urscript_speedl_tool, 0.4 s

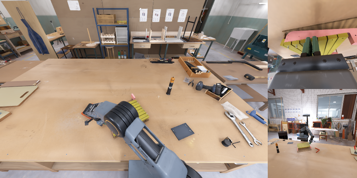R -210 669 404, 31 94 17, -49 0 87, 6. Base. Camera 1507, 0 65 76, 100 0 0

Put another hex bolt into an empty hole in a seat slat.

speedl(in_tool([0.004, 0.000, 0.008, 0.00, 0.00, 0.00]), a=5)
rq_move(255)
set_base([0.000, 0.000, 0.000])
